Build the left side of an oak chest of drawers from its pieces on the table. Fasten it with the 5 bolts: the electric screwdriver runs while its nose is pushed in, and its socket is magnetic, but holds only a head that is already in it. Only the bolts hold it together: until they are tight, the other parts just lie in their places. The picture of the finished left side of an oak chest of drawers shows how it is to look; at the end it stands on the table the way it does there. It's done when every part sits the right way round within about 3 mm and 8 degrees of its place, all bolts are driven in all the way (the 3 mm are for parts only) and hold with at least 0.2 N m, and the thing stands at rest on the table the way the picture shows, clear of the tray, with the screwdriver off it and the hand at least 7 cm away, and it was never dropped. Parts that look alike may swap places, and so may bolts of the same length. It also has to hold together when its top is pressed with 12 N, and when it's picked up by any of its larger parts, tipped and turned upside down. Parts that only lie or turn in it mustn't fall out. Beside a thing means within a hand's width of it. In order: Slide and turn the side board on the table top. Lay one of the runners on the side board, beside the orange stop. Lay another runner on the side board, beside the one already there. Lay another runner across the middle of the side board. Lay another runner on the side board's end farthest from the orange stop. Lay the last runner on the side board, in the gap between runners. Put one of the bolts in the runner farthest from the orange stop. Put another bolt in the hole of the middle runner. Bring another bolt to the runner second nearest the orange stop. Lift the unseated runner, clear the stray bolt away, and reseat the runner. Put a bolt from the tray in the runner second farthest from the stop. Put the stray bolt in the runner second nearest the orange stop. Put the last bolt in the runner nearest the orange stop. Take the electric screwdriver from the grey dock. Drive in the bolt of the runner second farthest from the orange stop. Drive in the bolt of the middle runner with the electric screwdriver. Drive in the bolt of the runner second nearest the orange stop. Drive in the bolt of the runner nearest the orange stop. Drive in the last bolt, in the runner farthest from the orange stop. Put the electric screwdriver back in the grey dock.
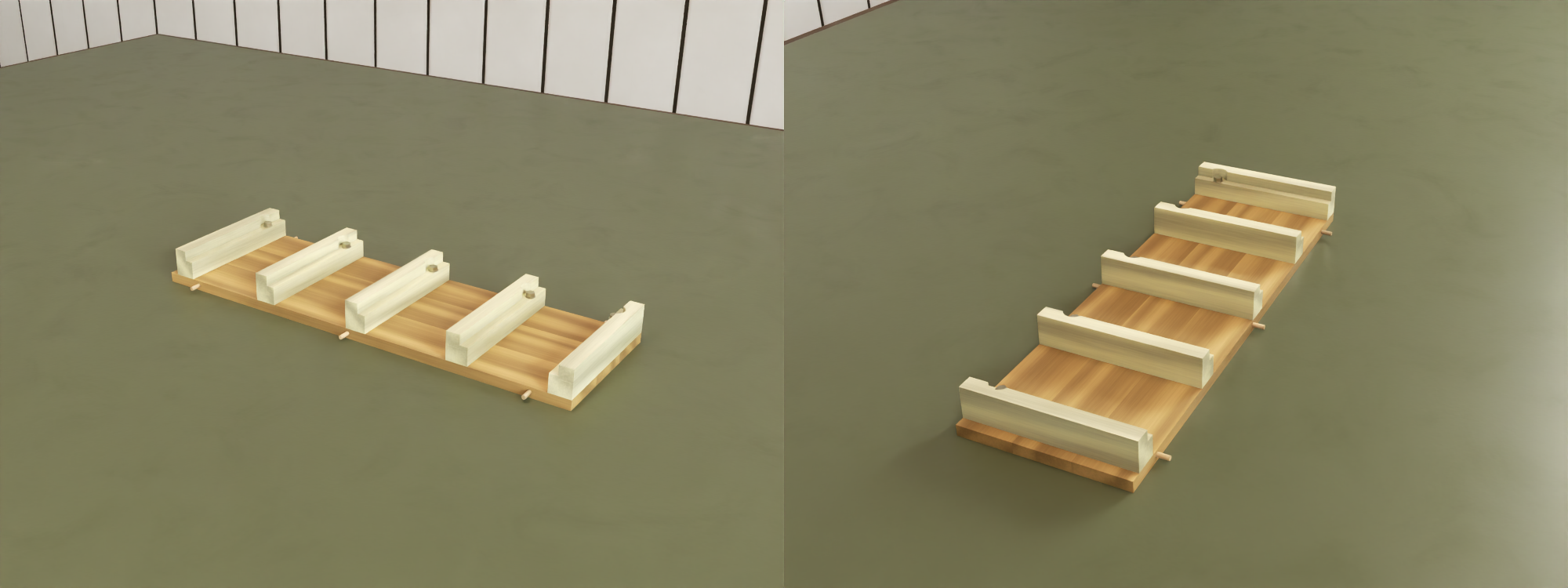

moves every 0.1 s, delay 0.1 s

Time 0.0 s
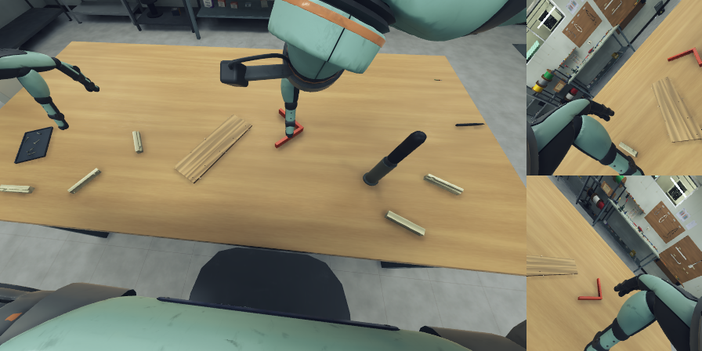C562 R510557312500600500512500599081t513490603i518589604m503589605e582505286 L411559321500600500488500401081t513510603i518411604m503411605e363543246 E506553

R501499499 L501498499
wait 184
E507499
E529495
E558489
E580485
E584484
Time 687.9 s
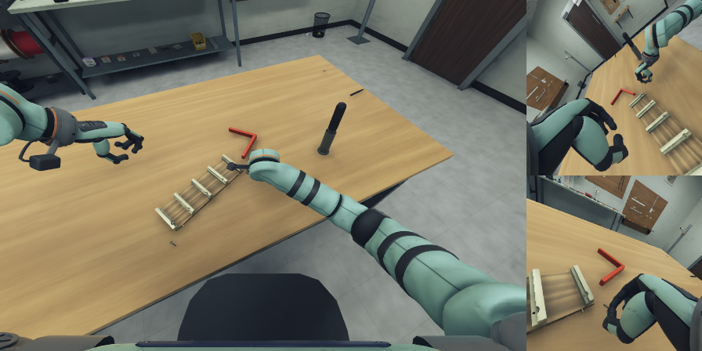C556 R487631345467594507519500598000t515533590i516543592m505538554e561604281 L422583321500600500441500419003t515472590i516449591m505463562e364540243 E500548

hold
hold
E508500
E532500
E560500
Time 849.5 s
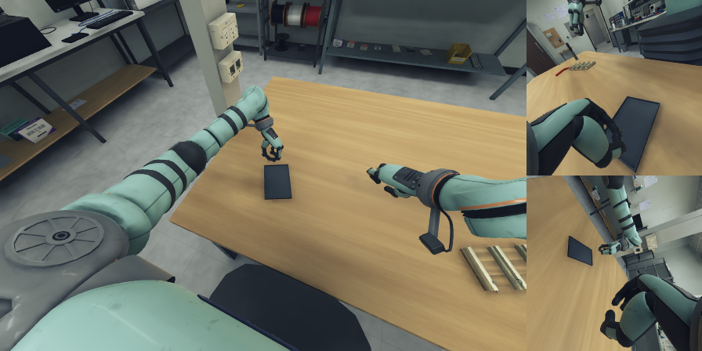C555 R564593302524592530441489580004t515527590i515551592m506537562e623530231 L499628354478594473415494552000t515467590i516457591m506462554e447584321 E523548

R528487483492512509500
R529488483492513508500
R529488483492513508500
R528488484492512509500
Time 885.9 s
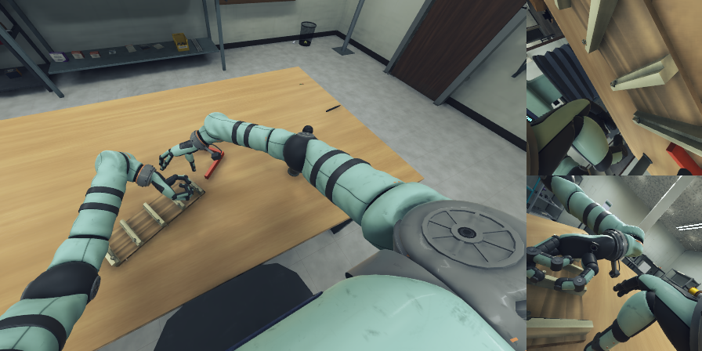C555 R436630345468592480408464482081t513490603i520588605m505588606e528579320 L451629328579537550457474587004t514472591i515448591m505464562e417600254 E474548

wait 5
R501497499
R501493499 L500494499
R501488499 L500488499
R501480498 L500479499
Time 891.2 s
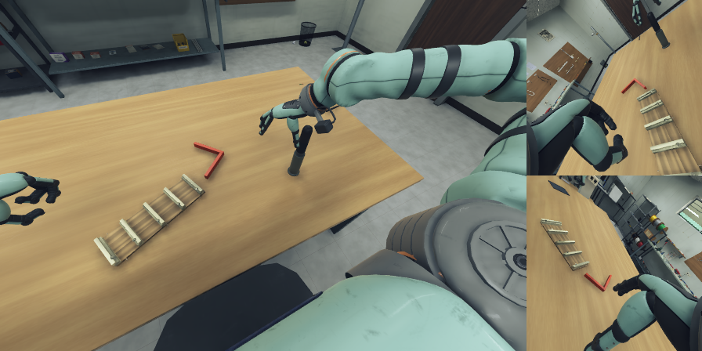C555 R516582337499600499413500549081t513489603i520588605m505589605e605523303 L405583286499600504476504403004t514472591i515448591m505464562e371572203 E474548

R505497499 L497496497497496499500
R503499499
R501499499500500499500
L500499499500500500500
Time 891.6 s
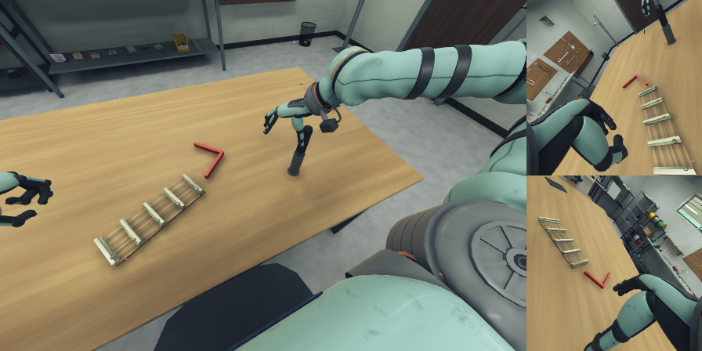C555 R518582337500600499414500551081t513489603i520588605m505589605e606523301 L404582286500600500481500402004t514472591i515448591m505464562e370567202 E474548

hold
hold
B499499497
B495497486
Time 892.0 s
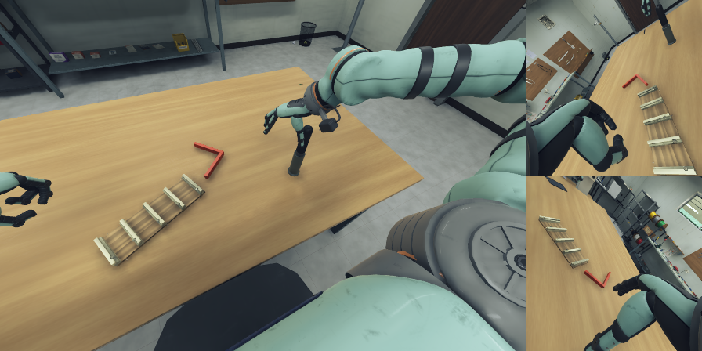C555 R518582337501600499414501551081t513489603i520588605m505589605e606522302 L404582285500600500481500402004t514472591i515448591m505464562e370567202 E474548

B490494471
B484491457
B480489445
B477488437
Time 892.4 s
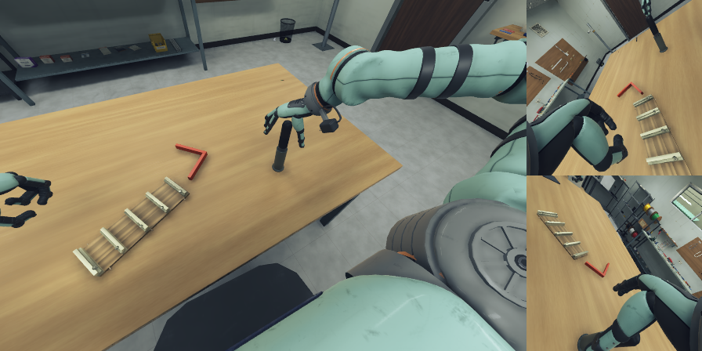C555 R519582336501600499414501551081t513489603i520588605m505589605e604522303 L404582285500600500481500402004t514472591i515448591m505464562e370567199 E474548

B475487433
L500499499 B476487434
B478488439
B481490447
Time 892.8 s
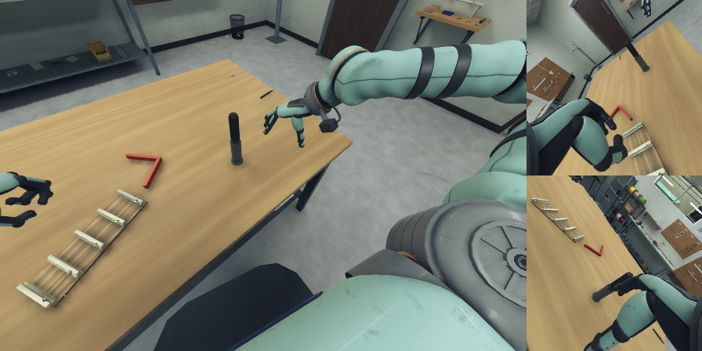C555 R518582337500600500414500551081t513489603i520588605m505589605e602522305 L404582285500600500481500402004t514472591i515448591m505464562e368567200 E474548

B486492460
B491495475
B496498490
hold
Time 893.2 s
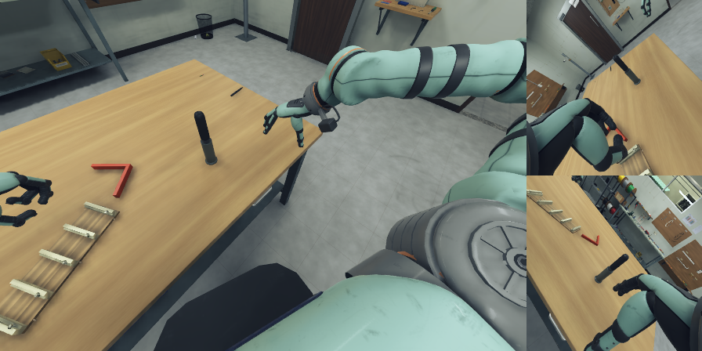C555 R518582337500600499414500551081t513489603i520588605m505589605e604523303 L404582286500600500481500402004t514472591i515448591m505464562e369567202 E474548

hold
hold
hold
hold
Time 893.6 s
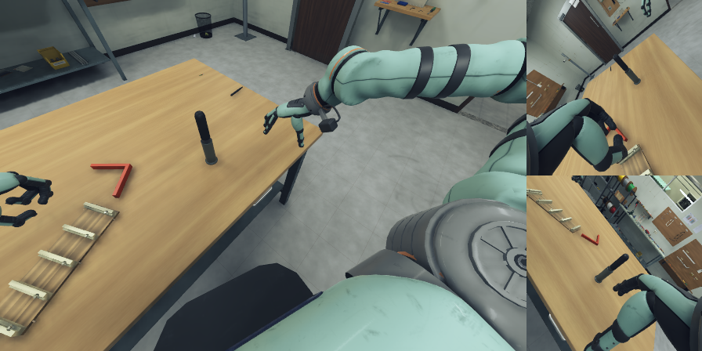C555 R518582337501600499414501551081t513489603i520588605m505589605e607522301 L404582285500600500481500402004t514472591i515448591m505464562e370567202 E474548

hold
hold
hold
hold
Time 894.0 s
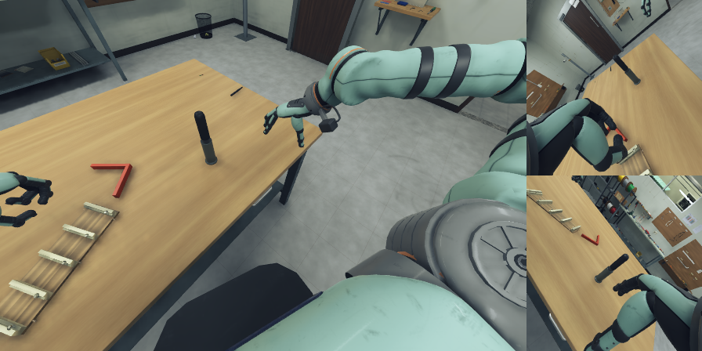C555 R518582337501600499414501551081t513489603i520588605m505589605e606522302 L404582285500600500481500402004t514472591i515448591m505464562e370567202 E474548

hold
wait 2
R500499500500501501500
R498499501499501502500t500502501i500499500m500499500
R496500502497503504500t500510501i500495500m500494500
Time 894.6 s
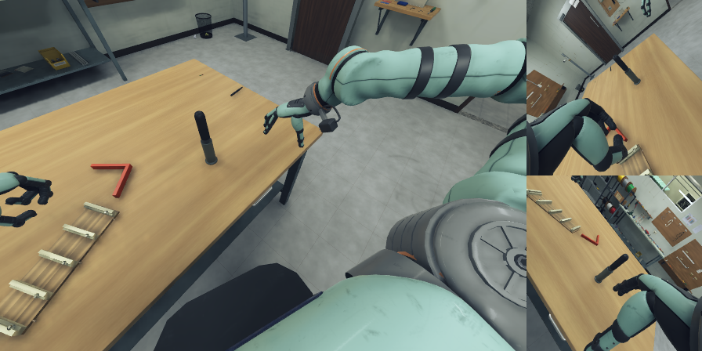C555 R518582337500600499414500552081t513489603i520588605m505589605e606522302 L404582285500600500481500402004t514472591i515448591m505464562e370567202 E474548

R494502505496505506500t500509501i500495500m500489500
R491503507494507509500t500505501i501498500m500495500
R489504508493509511500t500503500i501502499m500495500
R488504510493509512500t500501499i501503498
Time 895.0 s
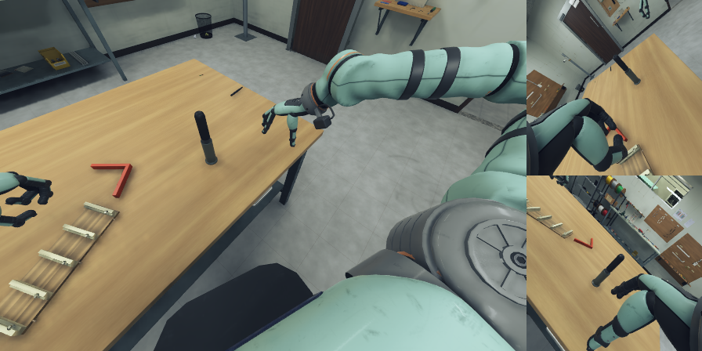C555 R515583339490599493418496558070t513498605i519579607m505581605e605523303 L404582285500600500481500402004t514472591i515448591m505464562e370567202 E474548

R488505509492509513500i500505498m500499500
R488505509492510513500t500503501m500498500
R488505509493510512500t500506501i500503499m500496500
R488505508493509512500
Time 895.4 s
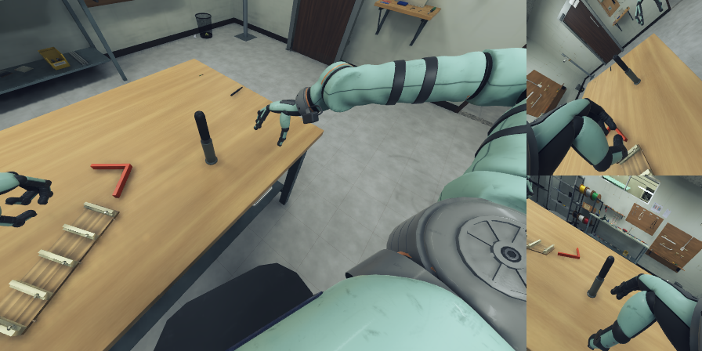C555 R509586344470594484429489570068t513499605i520580607m505580605e603526306 L404582285500600500481500402004t514472591i515448591m505464562e370567202 E474548

R488505509492509512500
R487505509492510512500
R487505509493510512500t500501500i500503499m500499500
R487506508493509513500i500502499
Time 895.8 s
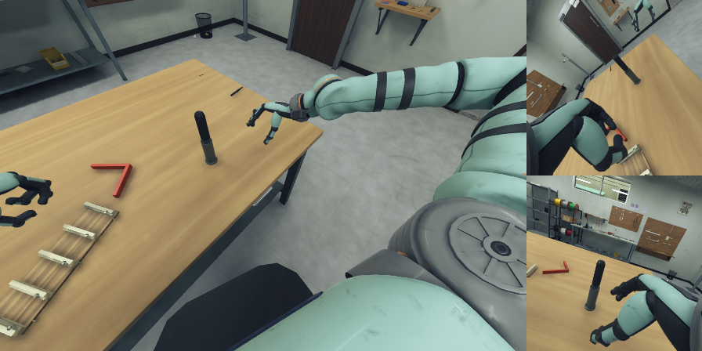C555 R502588348451585479443487581060t513504606i520579607m505576605e600529310 L404582285500600500481500402004t514472591i515448591m505464562e370567202 E474548

R488506508492509513500t500501500
R488506509492510512500
R488506509493510512500
R488506509493510513500
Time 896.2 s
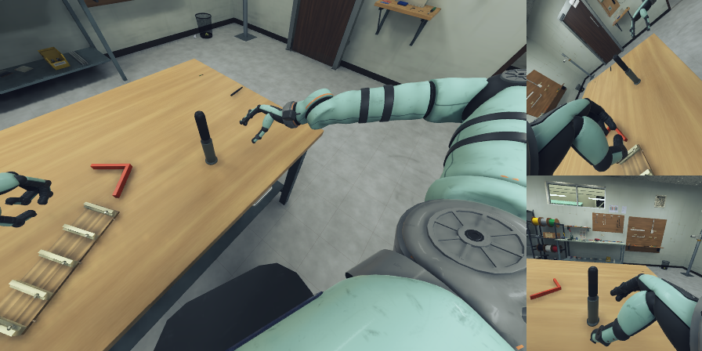C555 R495592353431569478459488590058t513505606i519577608m505575605e599544314 L404582285500600500481500402004t514472591i515448591m505464562e370567202 E474548

R487505509492510513500
R486505508492510512500
R486506508493510512500
R487506508493510513500
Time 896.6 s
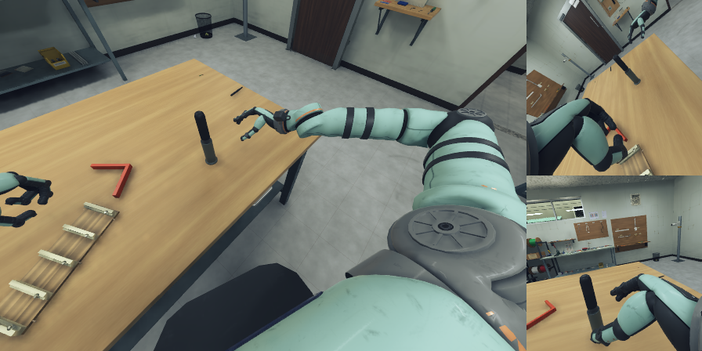C555 R489594356418554481473492596058t513505606i519577608m505575605e598558314 L404582285500600500481500402004t514472591i515448591m505464562e370567202 E474548

R487505508492510513500
R487505508492510512500
R486506508492510512500
R485507508493509512500
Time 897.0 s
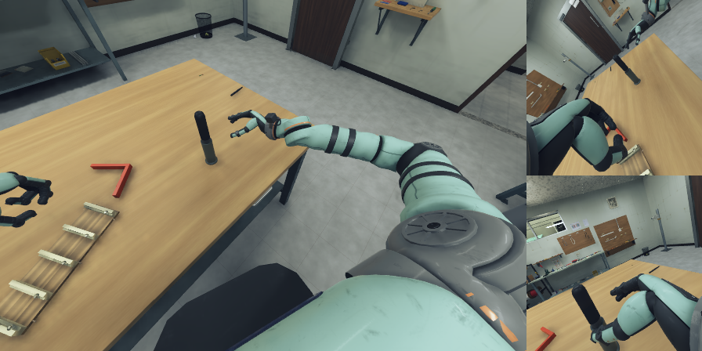C555 R483596361407536489488500599058t513505606i519577608m505575605e593578311 L404582285500600500481500402004t514472591i515448591m505464562e370567202 E474548

R485507506493509512500
R483509504494508510500e473535488
R480510504496506507500
R478511502498504504500
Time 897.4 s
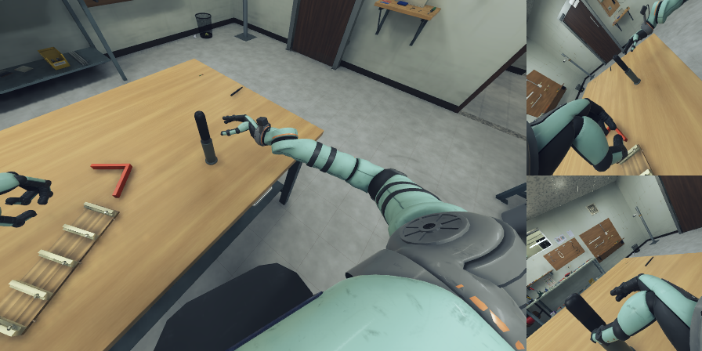C555 R476600365402519499500510599058t513505606i519577608m505575605e583595306 L404582285500600500481500402004t514472591i515448591m505464562e370567202 E474548

R479512499
R484509498
R490505499500500500500
R495501499
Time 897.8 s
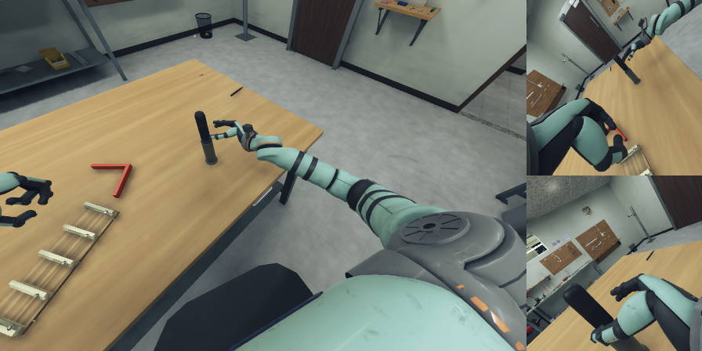C555 R467605366401515502503512599058t513505606i519577607m505575605e573603304 L404582285500600500481500402004t514472591i515448591m505464562e370567202 E474548

R499499499
hold
hold
hold
hold
hold
hold
hold
Ri500503499
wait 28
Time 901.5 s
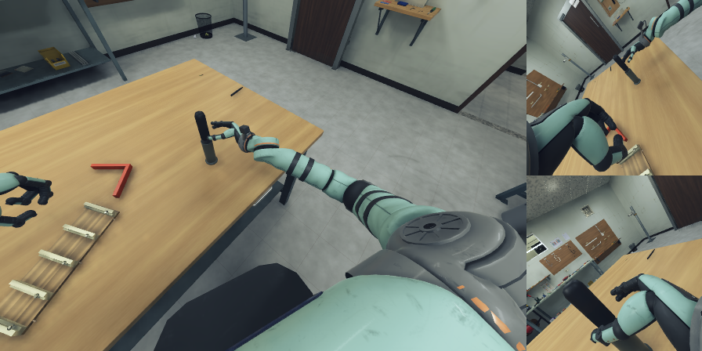C555 R466606366401515502503512599059t513505606i519578607m505575605e571603304 L404582285500600500481500402004t514472591i515448591m505464562e370567202 E474548

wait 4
Rt500501500
R499498499t500508500i500499500m500497500
R497499500t500516499i500494500m500493499
R492500501i500495500
R487500501t500493499i501507498m500499500
R482501500t500490499i501510497m500501501
